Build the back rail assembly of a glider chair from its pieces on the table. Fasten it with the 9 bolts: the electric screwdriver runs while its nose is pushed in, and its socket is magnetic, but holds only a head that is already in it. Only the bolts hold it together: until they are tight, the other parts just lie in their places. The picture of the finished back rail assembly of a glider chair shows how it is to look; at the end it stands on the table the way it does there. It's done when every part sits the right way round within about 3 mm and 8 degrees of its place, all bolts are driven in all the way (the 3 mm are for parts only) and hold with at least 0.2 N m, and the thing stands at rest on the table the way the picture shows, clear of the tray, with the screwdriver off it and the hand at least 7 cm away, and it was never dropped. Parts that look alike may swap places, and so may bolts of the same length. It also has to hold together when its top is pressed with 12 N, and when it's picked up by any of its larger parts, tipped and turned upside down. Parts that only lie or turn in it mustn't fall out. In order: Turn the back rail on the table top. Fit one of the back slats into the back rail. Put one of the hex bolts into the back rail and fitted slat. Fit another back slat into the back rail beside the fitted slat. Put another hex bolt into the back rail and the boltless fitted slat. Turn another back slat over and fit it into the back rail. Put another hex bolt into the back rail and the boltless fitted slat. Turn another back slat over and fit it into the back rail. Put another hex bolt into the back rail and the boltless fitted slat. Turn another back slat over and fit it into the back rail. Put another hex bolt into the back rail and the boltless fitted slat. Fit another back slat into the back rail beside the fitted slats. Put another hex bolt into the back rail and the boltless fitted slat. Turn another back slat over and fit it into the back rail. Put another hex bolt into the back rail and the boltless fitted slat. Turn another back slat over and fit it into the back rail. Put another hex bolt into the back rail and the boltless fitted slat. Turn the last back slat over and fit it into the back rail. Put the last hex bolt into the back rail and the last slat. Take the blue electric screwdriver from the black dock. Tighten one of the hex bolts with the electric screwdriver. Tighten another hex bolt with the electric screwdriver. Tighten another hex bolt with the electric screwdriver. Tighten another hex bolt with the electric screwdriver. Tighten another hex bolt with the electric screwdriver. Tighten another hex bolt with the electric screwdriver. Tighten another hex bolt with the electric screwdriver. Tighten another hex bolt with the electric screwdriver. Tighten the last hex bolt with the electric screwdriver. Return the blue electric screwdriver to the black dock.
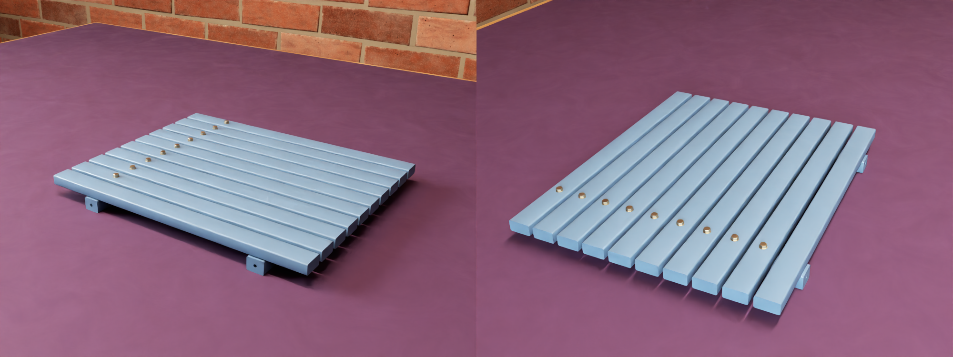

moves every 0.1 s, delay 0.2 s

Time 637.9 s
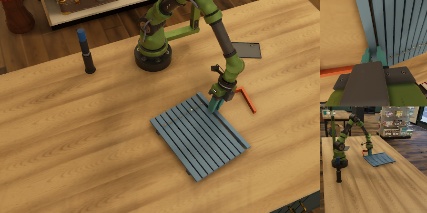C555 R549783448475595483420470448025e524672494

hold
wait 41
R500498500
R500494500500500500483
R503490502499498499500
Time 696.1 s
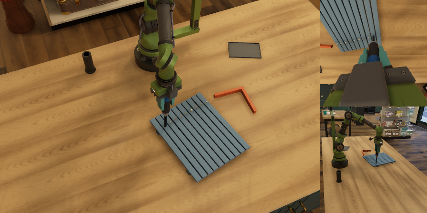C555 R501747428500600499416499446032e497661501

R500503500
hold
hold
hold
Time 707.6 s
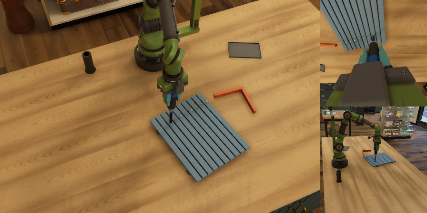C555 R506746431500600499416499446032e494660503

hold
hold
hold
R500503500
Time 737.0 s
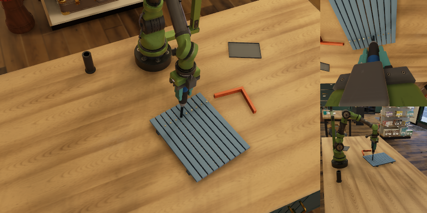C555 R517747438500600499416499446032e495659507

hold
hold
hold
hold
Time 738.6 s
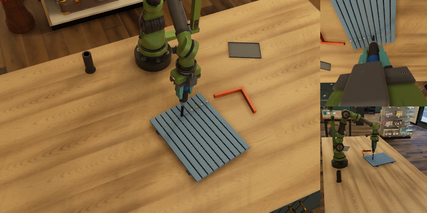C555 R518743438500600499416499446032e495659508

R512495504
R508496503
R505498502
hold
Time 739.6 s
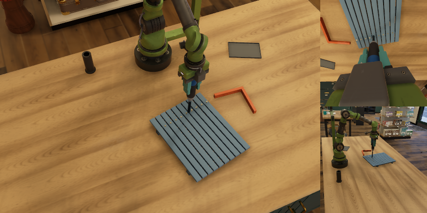C555 R524741440500600499416499446032e495659509

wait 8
R499501501
R497503502
R496504503
R496504503
R497503503
R498502502
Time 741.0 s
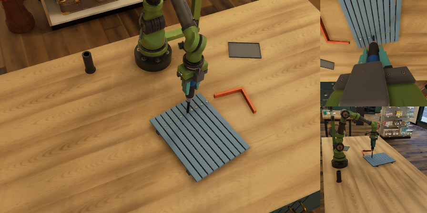C555 R523742441500600499416499446032e495658510

hold
hold
hold
hold
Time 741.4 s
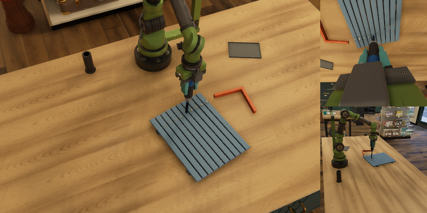C555 R522743442500600499416499446032e494658510

hold
R500501500
R500503500
hold
R500501500
R500502501
R500503501
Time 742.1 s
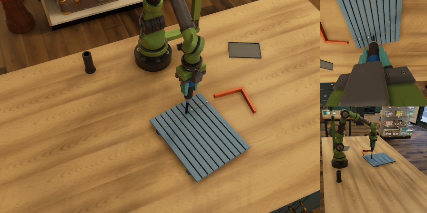C555 R522744442500600499416499446032e495658510

hold
R500503500
R500504500
hold
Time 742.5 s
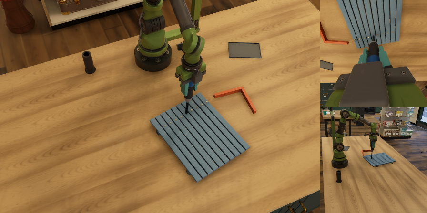C555 R522744442500600499416499446032e495658510

hold
R499503501
R499503500
hold
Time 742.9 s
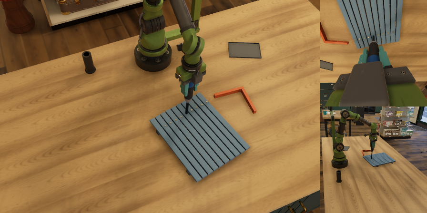C555 R522745442500600499416500446032e495658509

R500503500
R500504500
hold
hold
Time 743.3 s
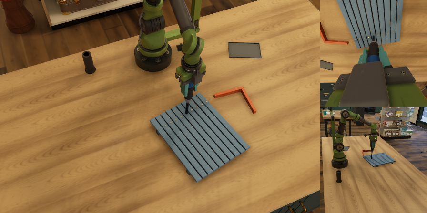C555 R522745442500600499416500446032e495659509

hold
hold
R499504500
hold
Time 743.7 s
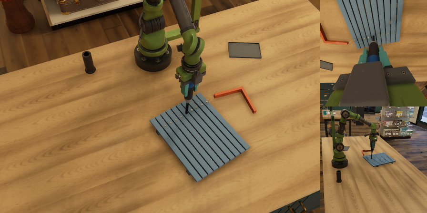C555 R522746442500600499416500446032e495659509

hold
hold
hold
hold
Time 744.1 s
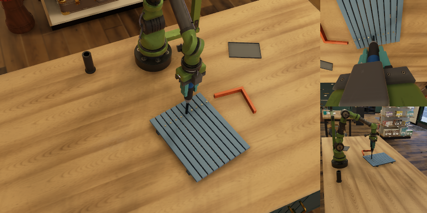C555 R522746442500600499416500446032e495659509

R500504500
hold
hold
hold
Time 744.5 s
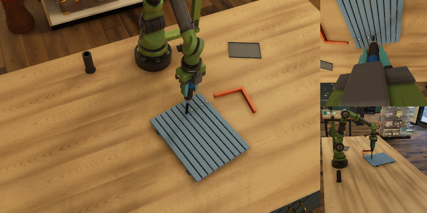C555 R522746442500600499416500446032e495659509

hold
R499504501
hold
hold
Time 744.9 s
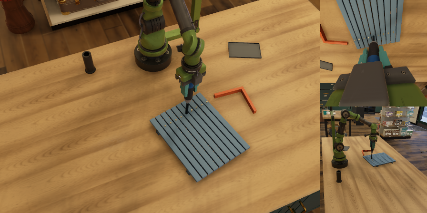C555 R522746442500600499416500446032e495659509

hold
hold
hold
hold
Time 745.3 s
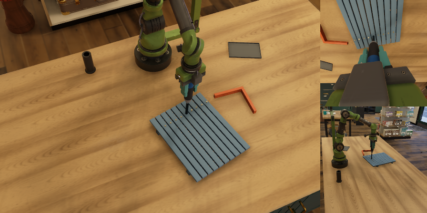C555 R522746442500600499416500446032e495659509

hold
R500504500
hold
hold
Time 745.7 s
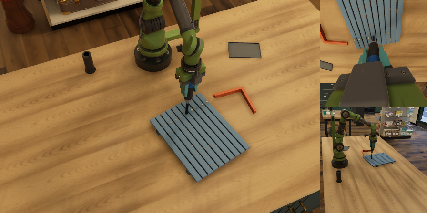C555 R522746442500600499416500446032e495659509

hold
hold
hold
hold
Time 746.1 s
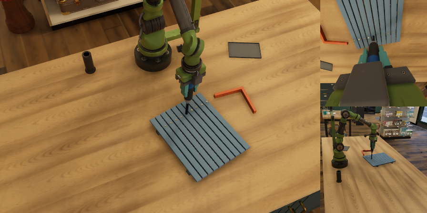C555 R522746442500600499416500446032e495659509

hold
hold
R499504500
hold
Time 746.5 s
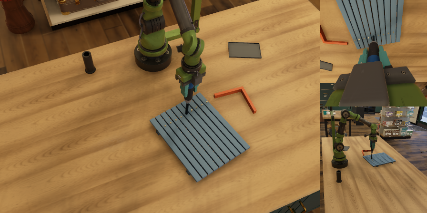C555 R522747442500600499416500446032e495659509

hold
hold
hold
hold
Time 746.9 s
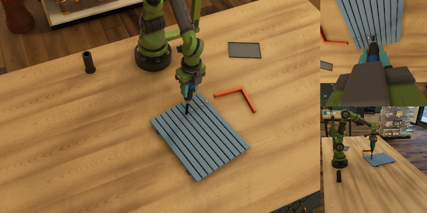C555 R522747442500600499416500446032e495659509

hold
hold
hold
hold
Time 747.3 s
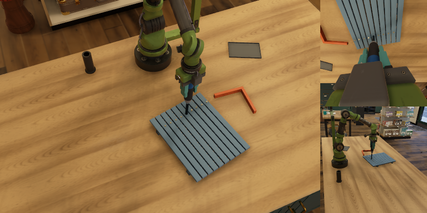C555 R522747442500600499416500446032e495659509

hold
R500504500
hold
hold
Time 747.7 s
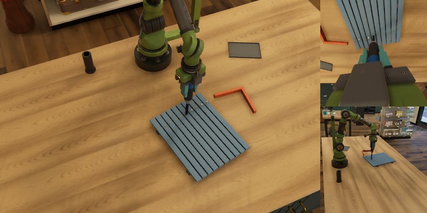C555 R522747442500600499416500446032e495659509

hold
hold
hold
hold
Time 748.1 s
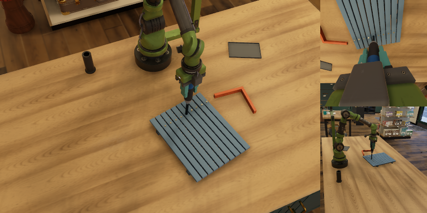C555 R522747442500600499416500446032e495659509

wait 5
R499501501
R499499501
R500496501
R500491501
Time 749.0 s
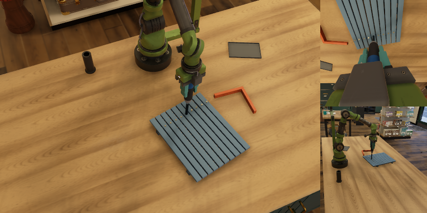C555 R522746442500600499416500446032e495659509

R503487501
R507487502
R511491503
R514494504
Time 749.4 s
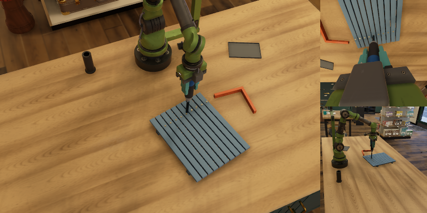C555 R523743443500600499416499446032e495658510

R513496503
R509497502
R505498502
R502499501
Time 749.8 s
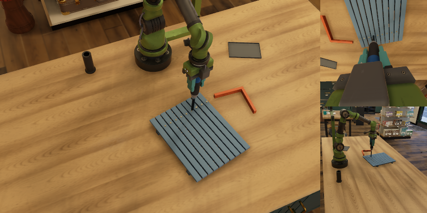C555 R529741444500600499416499446032e495658510

hold
hold
hold
hold
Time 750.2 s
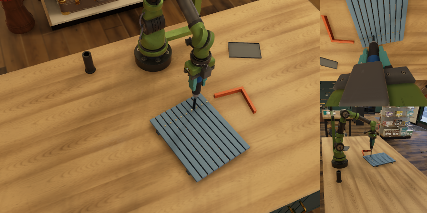C555 R529741444500600499416499446032e495658510

hold
hold
hold
hold
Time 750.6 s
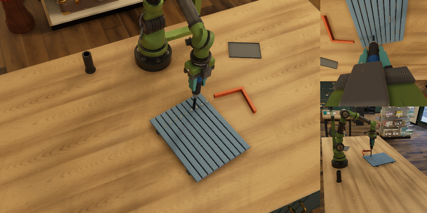C555 R529741444500600499416499446032e495658510

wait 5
R500500500
R499501501
R497503502
R496504503
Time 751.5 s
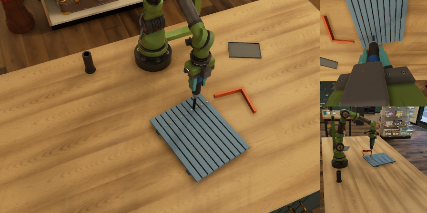C555 R529741444500600499416499446032e495658511

R497504503
R498502501
R498501501
hold
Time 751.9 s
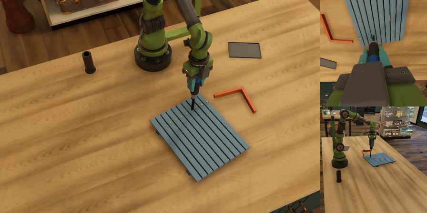C555 R528743445500600499416499446032e495658511

R500499500
hold
hold
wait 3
R501499500
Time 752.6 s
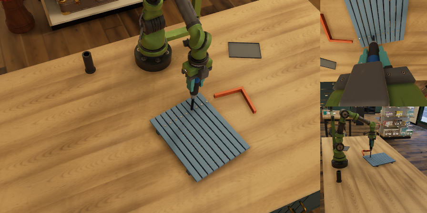C555 R528743445500600499416499446032e495658511

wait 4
R500501500
R500502500
R500502500
R500502500
